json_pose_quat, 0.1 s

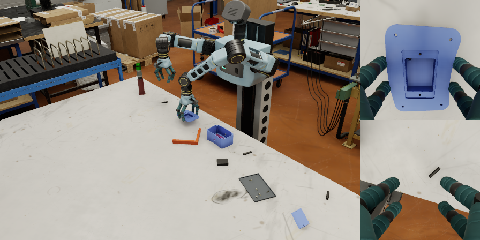R 434 -235 190, 0 0 -100, 34 -94 0, 50, tips 19 -33 131, 19 33 131, -19 33 131, -19 -33 131. L 457 1 45, -1 0 -100, 100 -3 -1, 77, tips 19 46 131, 19 -47 131, -19 -47 131, -19 46 131. Base. Camera 1398 1230 929, -50 -70 -51, -79 61 -6
{"right": {"position": [0.434, -0.235, 0.190], "rotation": [0.000, -0.985, -0.172, 0.002], "gripper": 0.050, "thumb": [0.019, -0.033, 0.131], "index": [0.019, 0.033, 0.131], "middle": [-0.019, 0.033, 0.131], "ring": [-0.019, -0.033, 0.131]}, "left": {"position": [0.457, 0.001, 0.045], "rotation": [0.003, -0.717, -0.697, 0.004], "gripper": 0.077, "thumb": [0.019, 0.046, 0.131], "index": [0.019, -0.047, 0.131], "middle": [-0.019, -0.047, 0.131], "ring": [-0.019, 0.046, 0.131]}, "base": [0.000, 0.000, 0.000]}

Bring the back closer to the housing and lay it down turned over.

{"right": {"position": [0.434, -0.236, 0.190], "index": [0.019, 0.034, 0.131]}, "left": {"position": [0.456, 0.000, 0.040], "rotation": [0.002, -0.717, -0.697, 0.003], "gripper": 0.062, "thumb": [0.019, 0.041, 0.131], "index": [0.019, -0.039, 0.131], "middle": [-0.019, -0.040, 0.131], "ring": [-0.019, 0.039, 0.131]}}
